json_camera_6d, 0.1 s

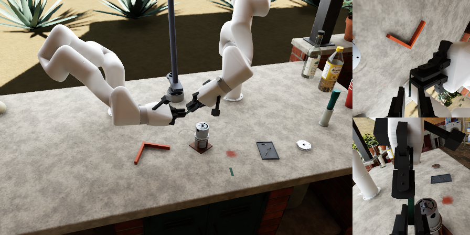R 15 -19 1222, 94 -6 33, 25 79 -56, 8. L 73 -50 1223, -75 52 41, -62 -31 -72, 17. Camera 930, 0 -80 -61
{"right": {"position": [0.015, -0.019, 1.222], "rotation": [0.233, -0.606, -0.760, 0.247, 0.793, -0.556], "gripper": 0.008}, "left": {"position": [0.073, -0.050, 1.223], "rotation": [0.247, 0.796, -0.553, -0.617, -0.311, -0.723], "gripper": 0.017}}

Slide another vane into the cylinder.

{"right": {"position": [0.014, -0.018, 1.222], "rotation": [0.233, -0.606, -0.761, 0.247, 0.793, -0.556], "gripper": 0.000}, "left": {"position": [0.072, -0.048, 1.224], "rotation": [0.248, 0.795, -0.554, -0.616, -0.312, -0.724], "gripper": 0.017}}
